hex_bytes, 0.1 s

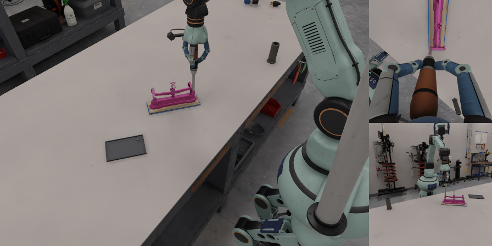R 34 612 908, -1 100 -3, 26 3 97, 22, tips 0 -25 144, 15 7 142, -14 7 142. Base. Camera 836, 0 73 69, 100 1 0

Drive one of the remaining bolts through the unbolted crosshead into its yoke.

8007FF7E7800800800F31800800800800800800800800800800800800
